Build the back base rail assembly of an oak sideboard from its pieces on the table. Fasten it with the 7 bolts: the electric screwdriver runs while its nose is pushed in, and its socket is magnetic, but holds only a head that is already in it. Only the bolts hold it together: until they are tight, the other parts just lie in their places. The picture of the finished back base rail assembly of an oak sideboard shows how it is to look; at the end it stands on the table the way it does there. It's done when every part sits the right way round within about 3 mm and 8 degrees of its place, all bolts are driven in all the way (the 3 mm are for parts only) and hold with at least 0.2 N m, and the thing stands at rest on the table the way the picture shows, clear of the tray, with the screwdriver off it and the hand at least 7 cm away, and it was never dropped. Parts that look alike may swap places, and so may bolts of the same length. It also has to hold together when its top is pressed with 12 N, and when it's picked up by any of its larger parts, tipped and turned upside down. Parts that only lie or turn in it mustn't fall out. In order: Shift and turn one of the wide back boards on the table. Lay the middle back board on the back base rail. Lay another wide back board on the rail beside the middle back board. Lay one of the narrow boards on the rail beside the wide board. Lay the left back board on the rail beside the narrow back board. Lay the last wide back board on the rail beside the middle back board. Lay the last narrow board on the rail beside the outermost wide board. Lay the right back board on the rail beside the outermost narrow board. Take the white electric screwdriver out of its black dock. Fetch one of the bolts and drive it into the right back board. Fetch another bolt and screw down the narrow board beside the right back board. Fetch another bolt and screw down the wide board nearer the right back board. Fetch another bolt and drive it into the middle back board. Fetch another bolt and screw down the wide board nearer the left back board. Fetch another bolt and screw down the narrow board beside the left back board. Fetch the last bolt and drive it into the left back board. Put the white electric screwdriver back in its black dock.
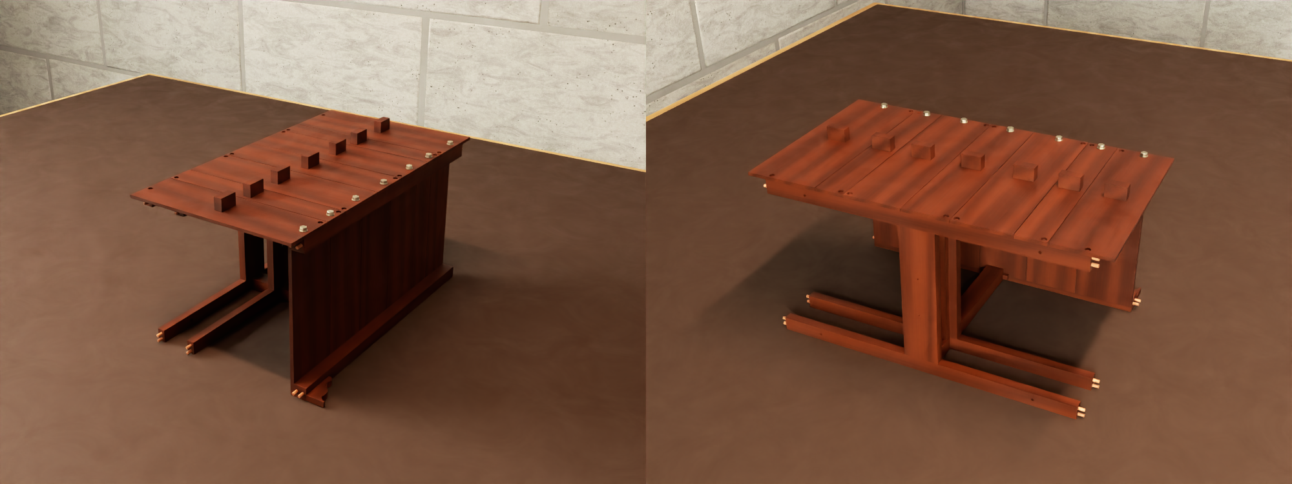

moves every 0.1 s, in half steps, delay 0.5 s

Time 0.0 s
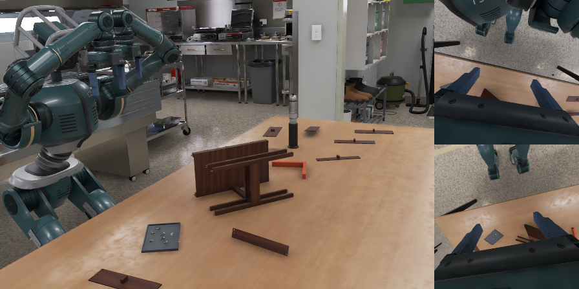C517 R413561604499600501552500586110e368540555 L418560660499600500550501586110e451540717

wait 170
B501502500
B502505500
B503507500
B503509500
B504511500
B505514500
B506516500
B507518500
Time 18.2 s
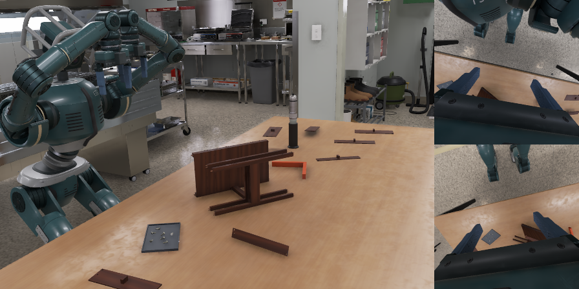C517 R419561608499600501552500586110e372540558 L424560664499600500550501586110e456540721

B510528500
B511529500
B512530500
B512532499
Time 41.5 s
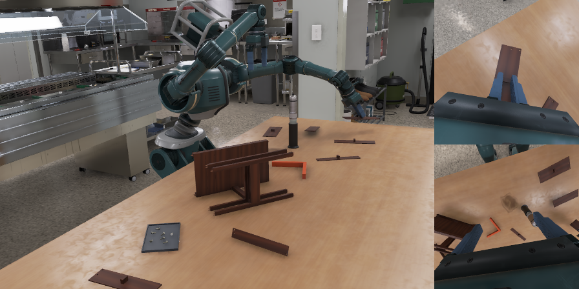C517 R543561704499600501553500585110e496540655 L669630757553584514527499404017e594573810

L483536504502484496500
L492532503
L496528501
L499520498
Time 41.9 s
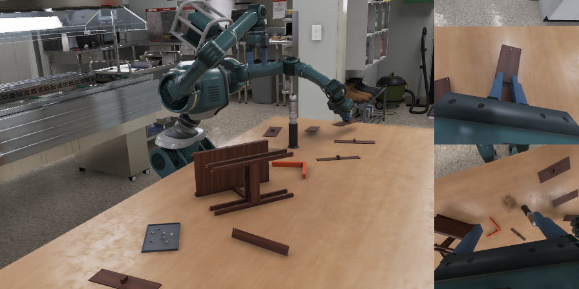C517 R543561704499600501553500585110e496540655 L654637764543580542570500428017e595574806

L500510500
hold
hold
hold
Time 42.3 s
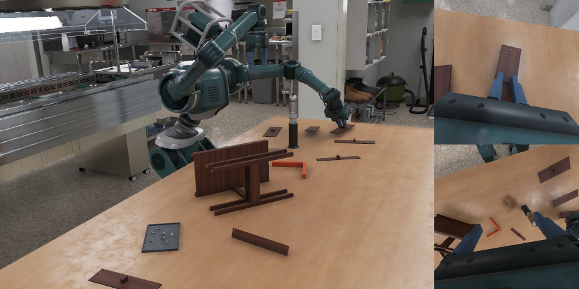C517 R543561704499600501553500585110e496540655 L651645766540578548577499437017e595578803

L500502500
hold
hold
hold
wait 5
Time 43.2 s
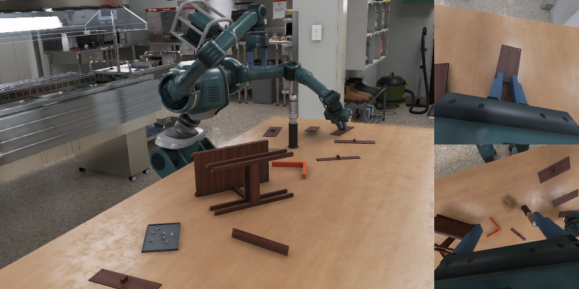C517 R543561704499600501553500585110e496540655 L651646765541578548577499436017e595579803

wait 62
L500502500500500500517
hold
hold
hold
hold
L500490500
L499478498
L500464493499504503500
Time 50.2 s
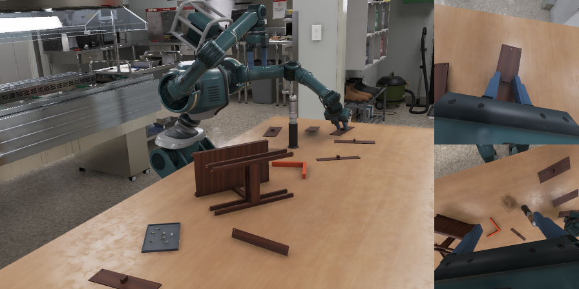C517 R543561704499600501553500585110e496540655 L651647765540578548577499436033e595579802

L500452486500510507500e497470499
L494452461498528518500
L484458429494548530500
L484466407493558533500
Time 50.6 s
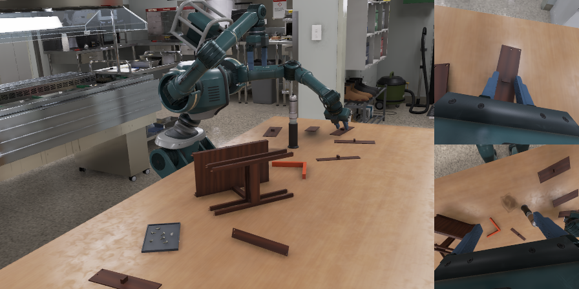C517 R543561704499600501553500585110e496540655 L651645765541578548577499436034e595579803

L488472398492562532500
L488476398490564525500
L485482402488564522500
L485492405488566518500
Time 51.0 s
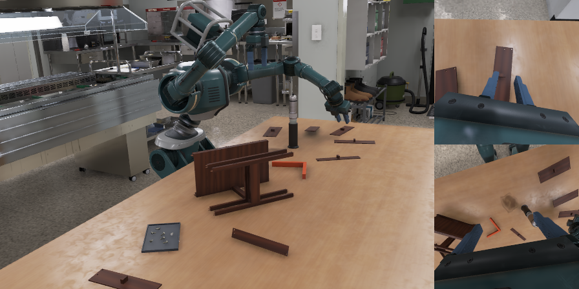C517 R543561704499600501553500585110e496540655 L650636759539582541566505425034e594573803

L485504409487568516500
L490514430488556510500
L494520458492536506500
L497522481496518501500
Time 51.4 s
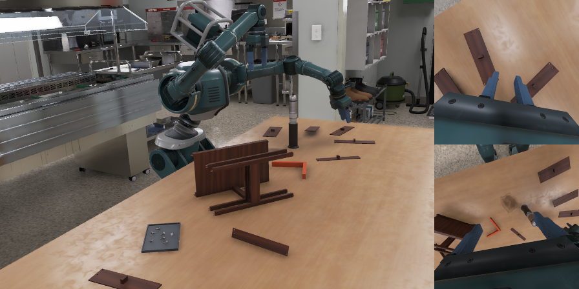C517 R543561704499600501553500585110e496540655 L647630737534592518524510403034e594571795

L500516493497508499500
L500508500
L500502500
hold
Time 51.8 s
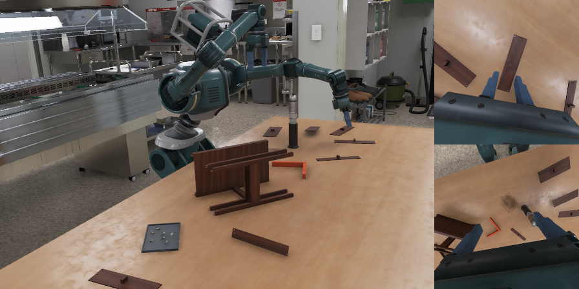C517 R543561704499600501553500585110e496540655 L644631720527596498483502401034e593574789

hold
hold
hold
hold
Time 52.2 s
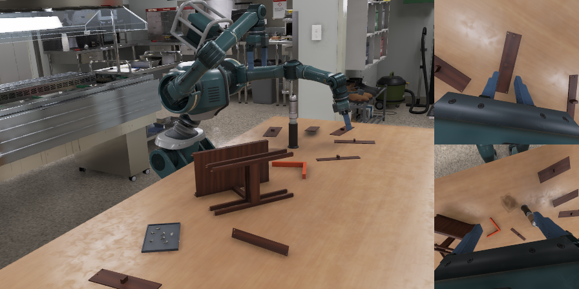C517 R543561704499600501553500585110e496540655 L644634717526596493474500403034e593576788

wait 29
L509508499
L518516498
L526532492
L530544487
L519548490
L508542497
L503528501
L503518501
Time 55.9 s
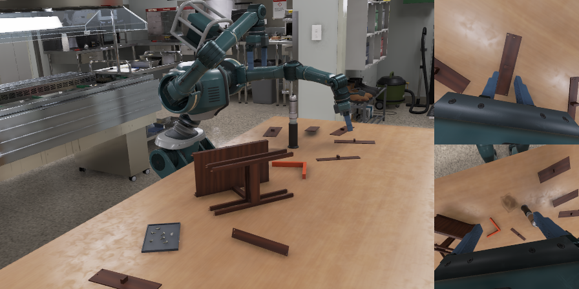C517 R543561704499600501553500585110e496540655 L646636717526596493474500403034e593578787

hold
hold
L500500500500500500466
hold
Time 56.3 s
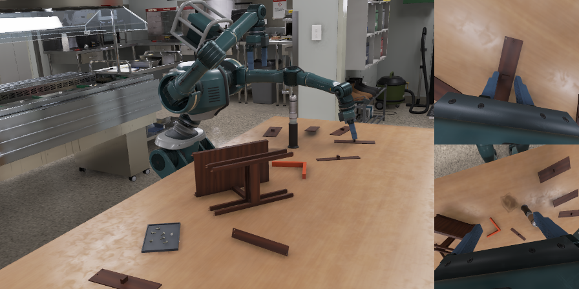C517 R543561704499600501553500585110e496540655 L650645716526596493474500403034e591583781

hold
hold
hold
hold
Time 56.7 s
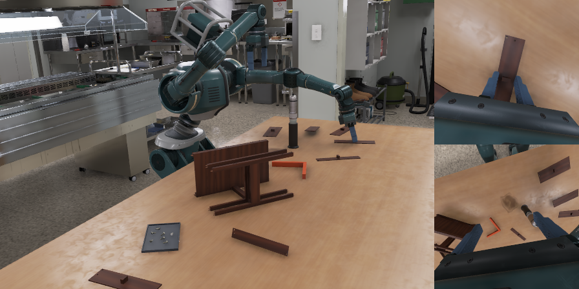C517 R543561704499600501553500585110e496540655 L650648716526596493474500403034e591585780

hold
hold
hold
hold
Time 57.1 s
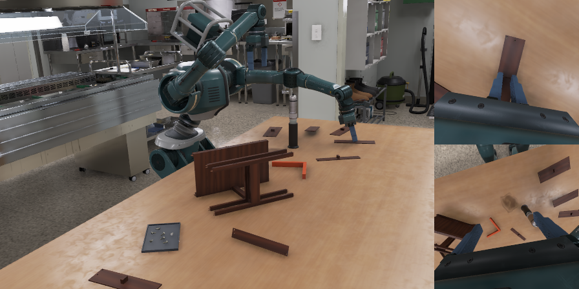C517 R543561704499600501553500585110e496540655 L650648716526596493474500403017e591585780

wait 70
R499502498500502500460 L500498500
R496506491500506500460e488498493 L498490501
R490514478500512500460e473496484 L498476501
R482524459500524500460e449492474 L497460499
R477534443500534500460e429490468 L499450498
R471540431500538500460e419494467 L499452498
R468544423500538500460 L499462498
R468548418500536500465e434530458 L499480498
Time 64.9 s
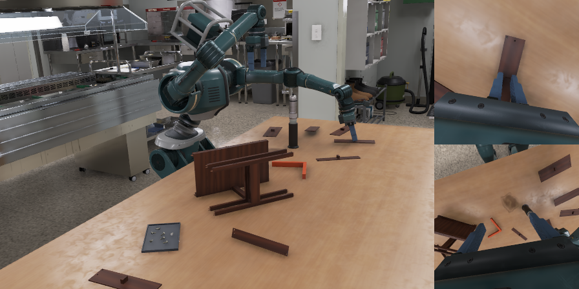C517 R542562702499600501555500583090e495540655 L650646716526596493474500403017e591584781

R469552417500534500500
R467552421500532500500
R465554422500532500500
R464554421500532500500
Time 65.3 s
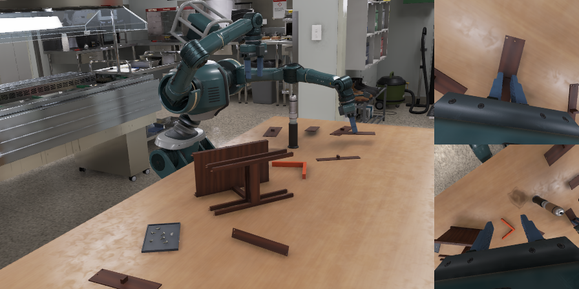C517 R537570689499600501574500567054e481538648 L650637716526596493475500403017e592580782

R466554419500532500500e438540479
R466554424498532501500
R467554428498532501500
R470558429500534500500
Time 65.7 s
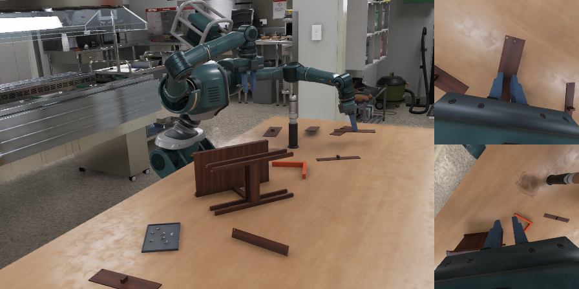C517 R530581672500600502589499546024e468547639 L650635715526596493474500403017e591578781

R473560427500536500500
R474560428498536501500
R475558437498532501500
R479552457500524500500
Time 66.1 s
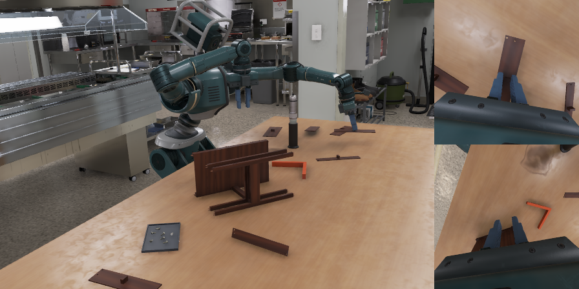C517 R523593655500600502597500524024e454556634 L650635715526596493474500403017e591578781

R486540476500516500500
R492526488
R498514497
hold
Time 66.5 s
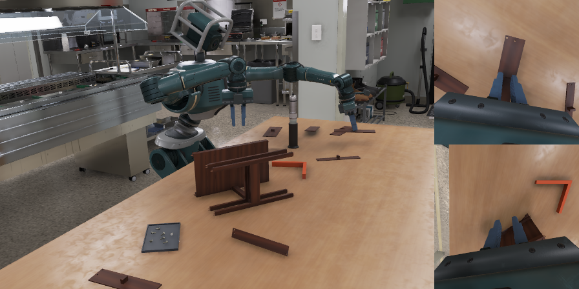C517 R517606639500600502600500497024e445565632 L650635715526596493474500403017e591578781

hold
hold
hold
hold
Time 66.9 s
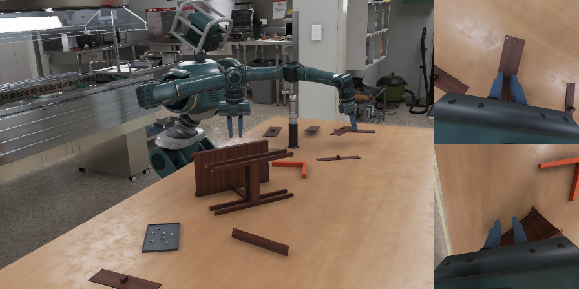C517 R514614634500600502599500487024e440570632 L650635715526596493474500403017e591578781

R500496500 L500496500
R500484500e498480501 L500484500e500484500
R500468500e498462501 L500468500e500466500
R500454500e498450501 L500454500e500452500
R500448500e500446500 L500448500e500446500
R500446500e500444500 L500446500e500444500
R498444501e500442500 L497444502e500444500
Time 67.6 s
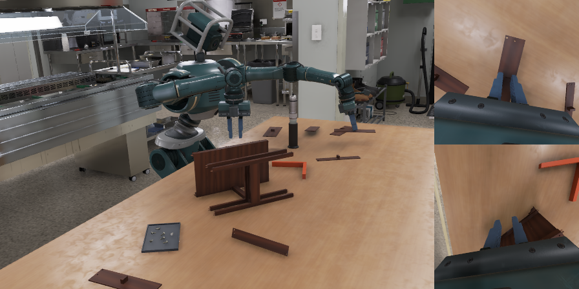C517 R514614634500600502599500487024e440570632 L650634715526596493474500403017e591578781

R491452501e499444498 L491442501
R479472502 L481456500
hold
L478470500
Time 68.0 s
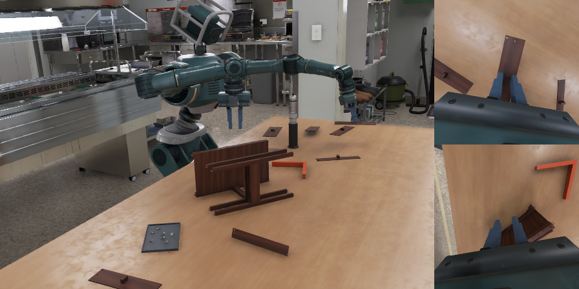C517 R515604634500600502599501487024e440561632 L650626716526596493475500403017e591569781

hold
hold
hold
hold
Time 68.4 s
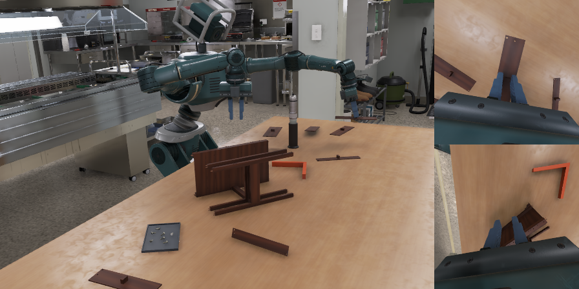C517 R515596634499600502599502487024e439556633 L650620715525597493474500403017e589563782

R480476506 B506500501
B507498501
B506495500
B506492500
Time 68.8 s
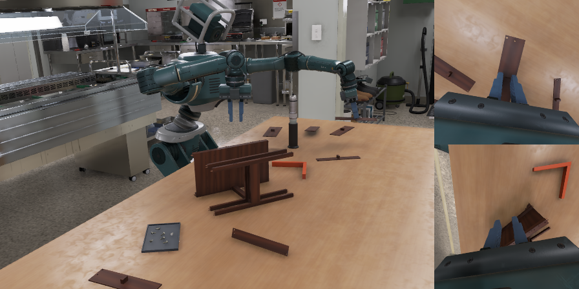C517 R515599634499600502599501487024e439557633 L650621715525597494474500403017e589564782

B506488499
B501482498
B497478499
B496476497
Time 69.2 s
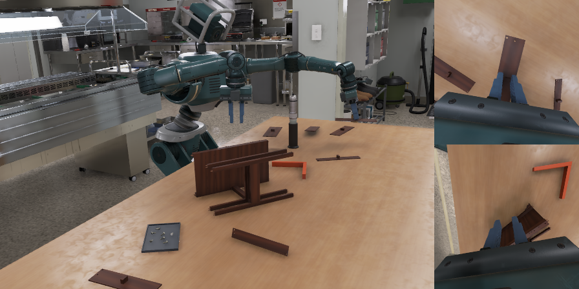C517 R516600634499600502599502488024e439557633 L651623716525597494475500403017e589564782

B496473497
B497472498
B497471500
B497471501
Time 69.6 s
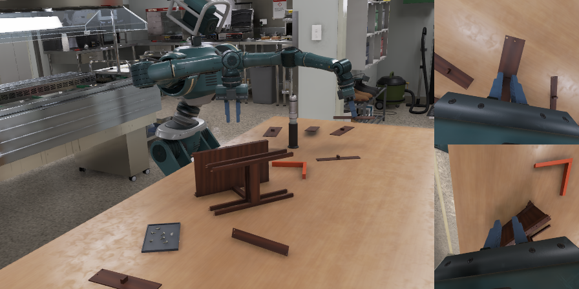C517 R512598631500600501599500488024e438552628 L648620713527596493475500403017e589560778

B498469501
B498468500
B498466500
B498464500
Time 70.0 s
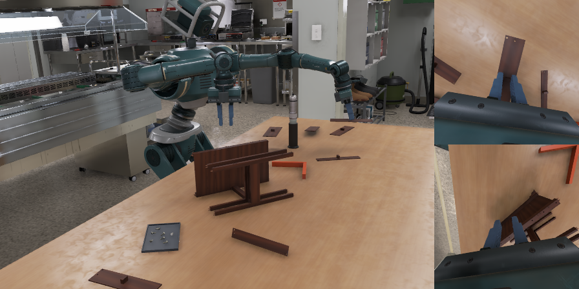C517 R505598620500600502599500487024e431552620 L641619701526596493474500403017e583561768

B498463500
B498463500
B498462500
B499461500
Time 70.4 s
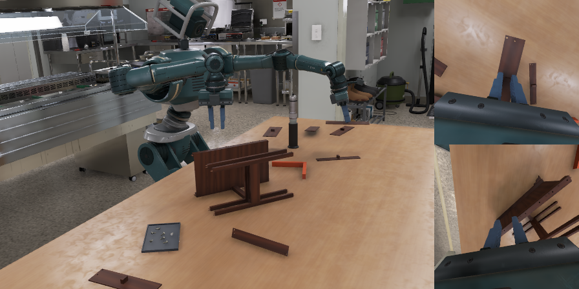C517 R497598609500600502599500487024e424552609 L633619690526596493474500403017e576560757

B499460500
B499460499
B498460499
B498461499
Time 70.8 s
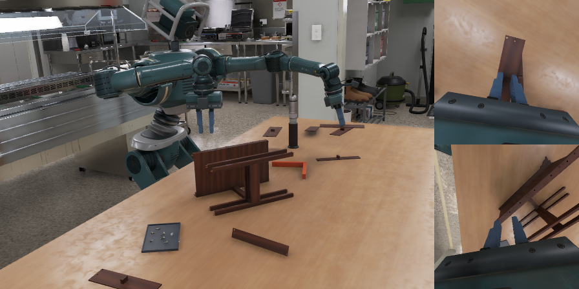C517 R488597596500600502599500487024e415552596 L624618677526596493474500403017e567560744

B499461500
B499461500
B499463500
B498464499
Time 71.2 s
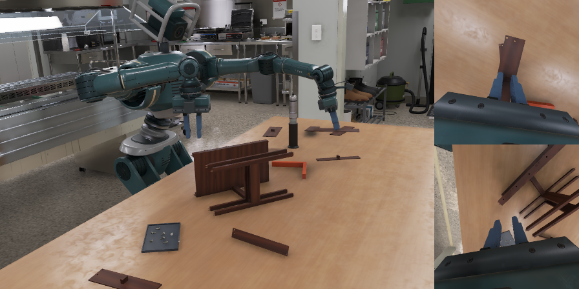C517 R479597583500600502599500487024e405552582 L615618664526596493474500403017e557560730

B499465499
B499466500
B499468500
B499471500
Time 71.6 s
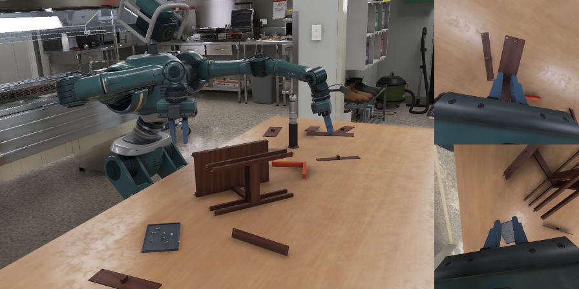C517 R468597567500600502599500487024e395552567 L604618647526596493474500403017e547560715

B499473500
B499474500
B499476499
B499479499
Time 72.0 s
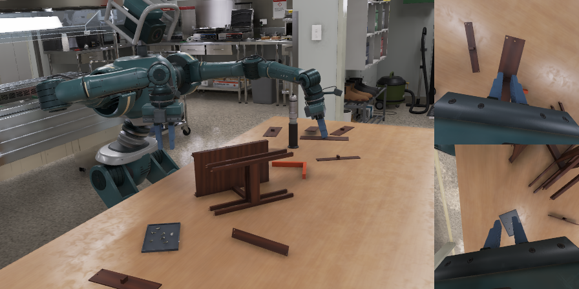C517 R461597556500600502599500487024e386552555 L597617636526596493474500404017e539560702

B499482500
B499485500
B500487500
B500490500
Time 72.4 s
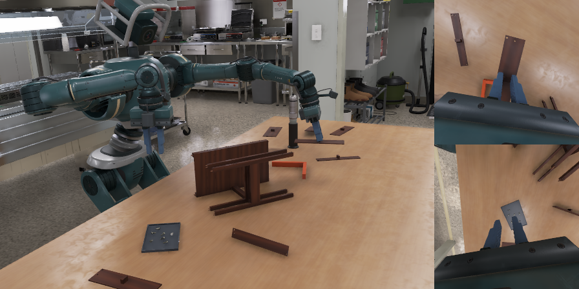C517 R454596546500600502599500487024e379552545 L590617626526596493474500404017e532560692

B500493500
B500496500
hold
hold
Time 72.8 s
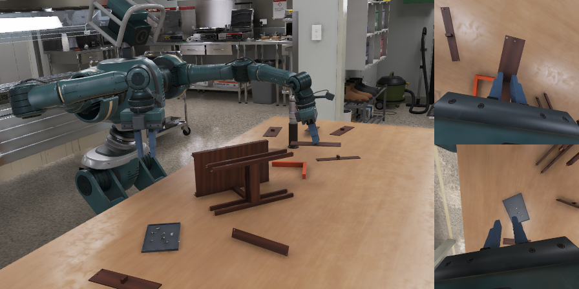C517 R449596539500600502599500486024e375552538 L585617619526596493474500404017e527560686

hold
hold
hold
hold
